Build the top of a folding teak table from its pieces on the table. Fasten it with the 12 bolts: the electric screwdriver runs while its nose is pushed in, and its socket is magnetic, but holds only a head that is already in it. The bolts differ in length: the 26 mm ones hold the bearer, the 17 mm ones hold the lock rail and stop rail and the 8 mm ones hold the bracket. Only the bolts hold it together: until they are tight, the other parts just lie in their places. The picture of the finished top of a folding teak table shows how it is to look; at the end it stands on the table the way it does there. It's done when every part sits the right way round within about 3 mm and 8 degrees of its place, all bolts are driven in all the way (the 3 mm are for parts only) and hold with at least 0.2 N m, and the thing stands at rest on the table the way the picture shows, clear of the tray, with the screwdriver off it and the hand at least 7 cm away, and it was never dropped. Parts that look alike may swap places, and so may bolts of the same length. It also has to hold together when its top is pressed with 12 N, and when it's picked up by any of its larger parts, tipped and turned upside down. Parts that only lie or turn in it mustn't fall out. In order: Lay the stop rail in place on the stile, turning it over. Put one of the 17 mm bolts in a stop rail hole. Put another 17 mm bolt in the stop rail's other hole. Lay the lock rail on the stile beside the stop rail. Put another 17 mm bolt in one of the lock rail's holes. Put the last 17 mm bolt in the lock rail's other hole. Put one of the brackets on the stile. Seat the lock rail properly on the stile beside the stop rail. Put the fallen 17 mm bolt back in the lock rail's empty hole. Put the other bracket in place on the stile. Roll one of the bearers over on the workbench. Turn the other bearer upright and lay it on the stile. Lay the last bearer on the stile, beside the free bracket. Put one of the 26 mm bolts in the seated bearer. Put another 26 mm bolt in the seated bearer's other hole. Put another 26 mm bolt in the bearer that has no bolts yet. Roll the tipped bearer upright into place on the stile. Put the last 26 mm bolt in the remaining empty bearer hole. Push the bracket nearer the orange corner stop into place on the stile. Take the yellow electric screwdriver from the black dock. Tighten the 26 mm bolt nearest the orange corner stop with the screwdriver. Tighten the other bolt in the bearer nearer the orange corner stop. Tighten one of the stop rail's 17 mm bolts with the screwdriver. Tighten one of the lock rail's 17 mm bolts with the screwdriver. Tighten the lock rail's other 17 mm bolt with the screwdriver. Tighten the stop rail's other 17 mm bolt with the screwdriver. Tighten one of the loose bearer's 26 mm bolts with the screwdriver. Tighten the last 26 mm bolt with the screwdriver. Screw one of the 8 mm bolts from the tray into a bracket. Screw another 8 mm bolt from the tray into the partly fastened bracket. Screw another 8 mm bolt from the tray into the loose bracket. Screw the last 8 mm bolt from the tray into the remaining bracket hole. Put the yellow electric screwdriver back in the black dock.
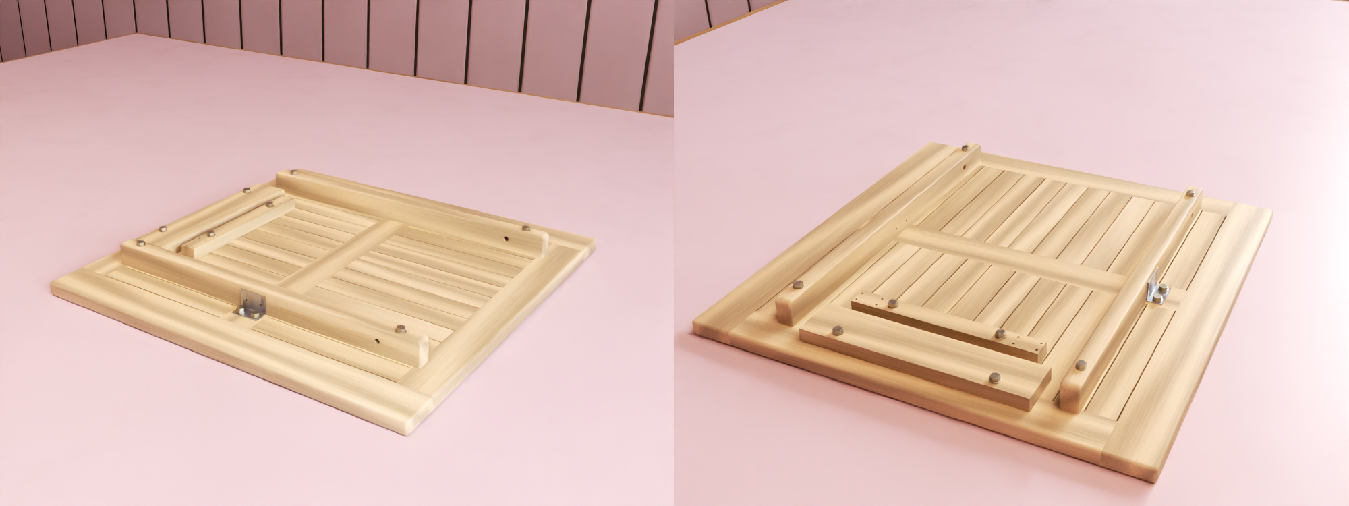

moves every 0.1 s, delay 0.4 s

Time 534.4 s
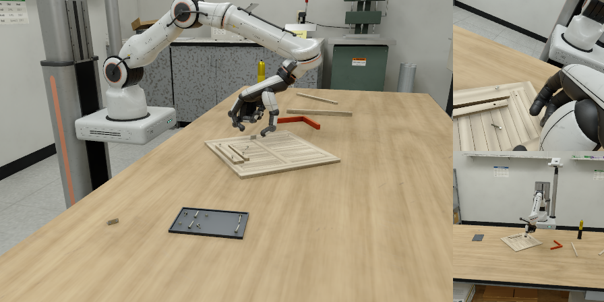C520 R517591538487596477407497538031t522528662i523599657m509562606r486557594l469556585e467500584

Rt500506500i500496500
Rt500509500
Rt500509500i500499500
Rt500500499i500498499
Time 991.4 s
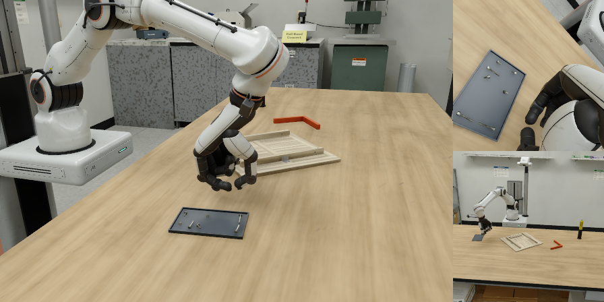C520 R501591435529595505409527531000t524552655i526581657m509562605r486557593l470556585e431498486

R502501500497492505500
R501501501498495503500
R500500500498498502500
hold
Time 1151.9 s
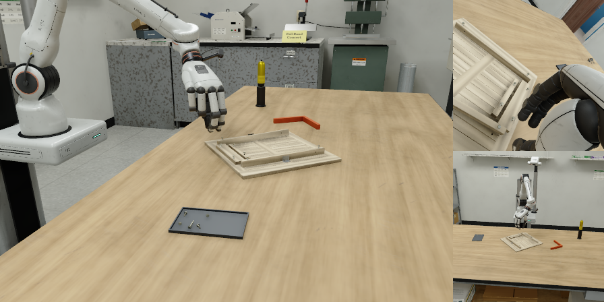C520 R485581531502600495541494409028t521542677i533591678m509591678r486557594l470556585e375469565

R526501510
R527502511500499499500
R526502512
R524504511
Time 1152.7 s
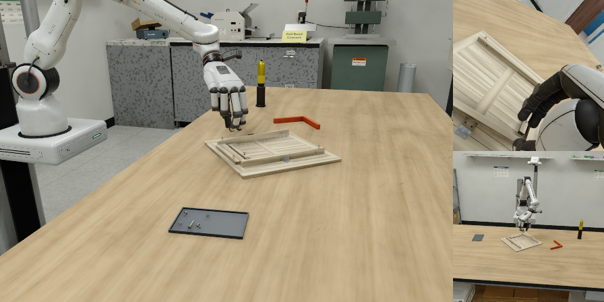C520 R503583538502600495542494410028t521542677i533591678m509591678r486557594l470556585e389477567

R505511503
R502509501
R500508500
R498507499
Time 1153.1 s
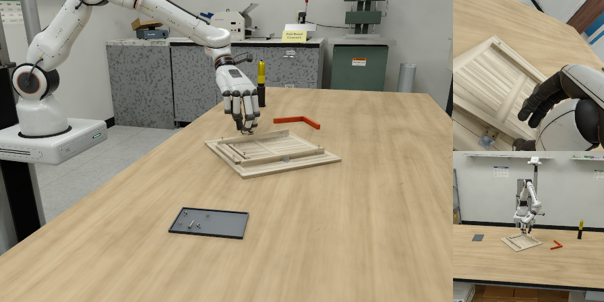C520 R511587542502600495542494409028t521542677i533591678m509591678r486557594l470556585e397482569

R498505499
R499502499
hold
R499500499
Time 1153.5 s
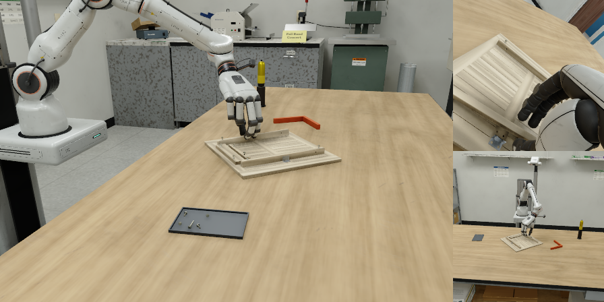C520 R513592543502600495542494410028t521542677i533591678m509591678r486557594l470556585e399485569

hold
hold
hold
hold
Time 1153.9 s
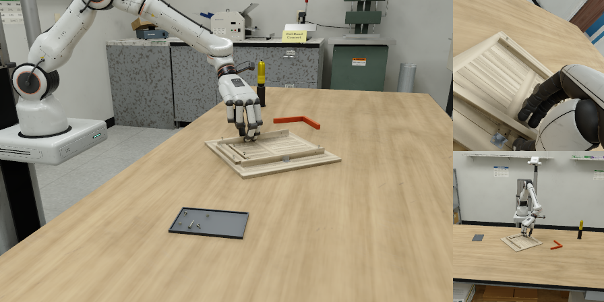C520 R513593543503600495542494410028t521542677i533591678m509591678r486557594l470556585e400485569

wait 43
R500498499
R500498498
R500499497
hold
R499499498
R499499499
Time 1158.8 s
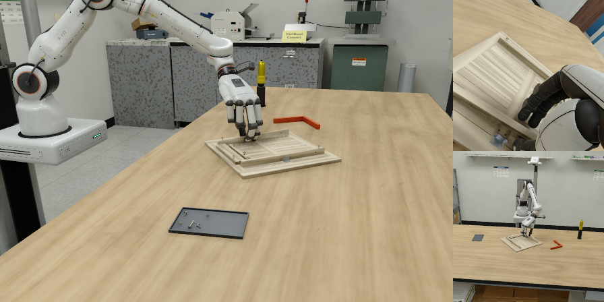C520 R513593543503600495542494410028t521542677i533591678m509591678r486557594l470556585e400485569

hold
hold
hold
hold
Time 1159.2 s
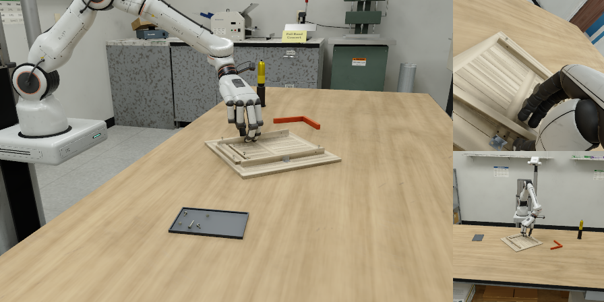C520 R513594542503600495542494410028t521542677i533591678m509591678r486557594l470556585e400485569

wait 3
Rt500502500i500498500m500497500
Rt500505500i500496500m500495500
Ri500495500m500495500
Rt500504500i500495500m500495500
Rt500504500i500495500m500495500
Rt500504500i500495500m500495500
Rt500504500i500495500m500494500
Rt500504500i500495500m500494500
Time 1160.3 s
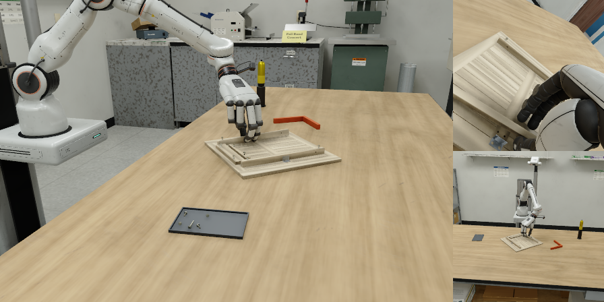C520 R513594542503600495542494410021t521545677i533588678m509587678r486557594l470556585e400485569

Rt500499500i500495500m500499499
Rt500499500i500495500m500501499
Rt500504499i500499499m500497499l500500499
Rt500508498i499498499m500495499r500501497l500500497
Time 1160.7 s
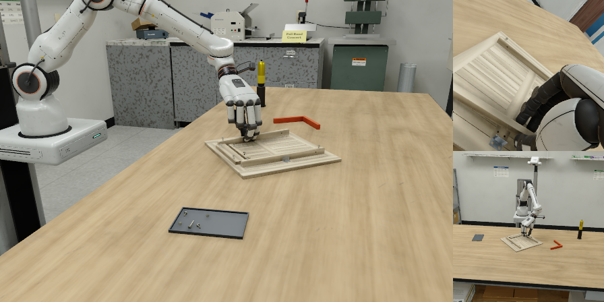C520 R513594542503600495542494410011t522550677i534582678m509581678r485557594l470556585e400485569

Rt501511497i499498498m500494498r500500496l501500496
Rm500495498r500500496
R499498499r500500496l501501496
R499497500r500501496
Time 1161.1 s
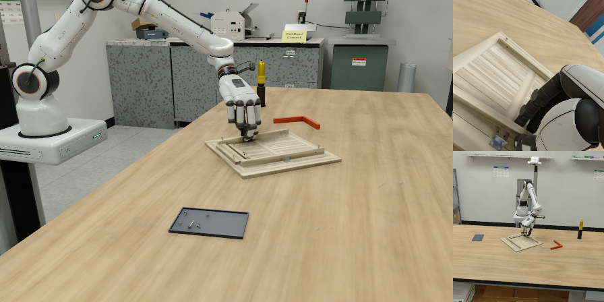C520 R513594542503600495542494410008t522549677i534577678m509580678r486557594l470556585e400485569

R499496500r500501496l500501496
R499496500r500501496l500500497
R499495500r500501496l500501497
R499495500r500501496l500501497
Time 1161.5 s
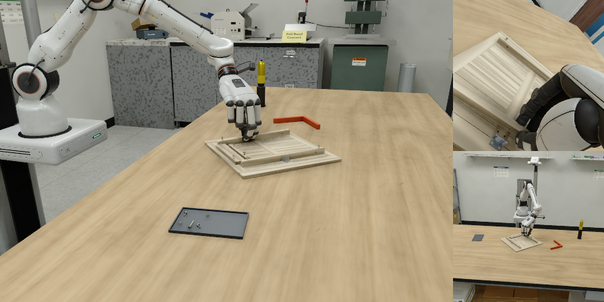C520 R513594542503600495542494410002t522554676i533577677m509576677r486557589l471556580e400485569

R498494500r500501496l500501497
R498495500r500501497
R499496500r500502498l499501498
R499498500
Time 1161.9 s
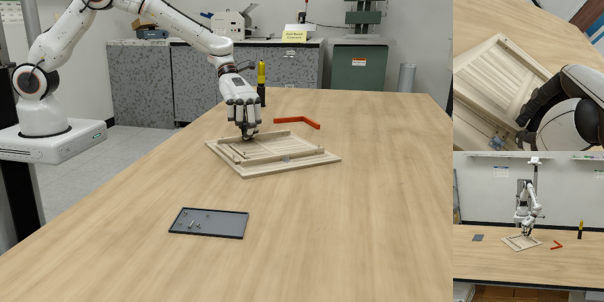C520 R513592542503600495542494410002t522554676i533577677m509576678r486558584l471557576e399485569

R499498500t500501500l499501499
Rl500501500
Rt500501500i500499500
hold
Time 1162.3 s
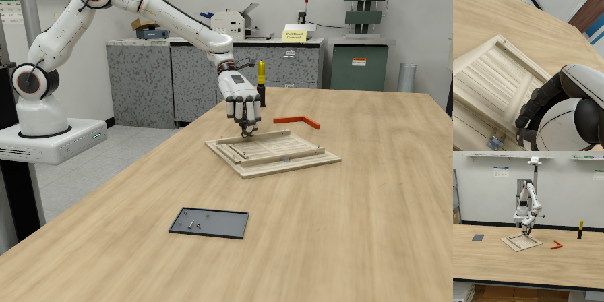C520 R513590542503600495542494410000t522559674i533576676m509574676r486560580l470558573e399484569

hold
Rt499499500i500501500m500501500r500500501l500499501
Rt499493501i501507501m500508501r500498506l501498505
Rt499486502i501513502m500515502r500499509l500498506
Rt499485502i501513501m500515501r500497512l501496509
Rt500490501r500498509l500498508
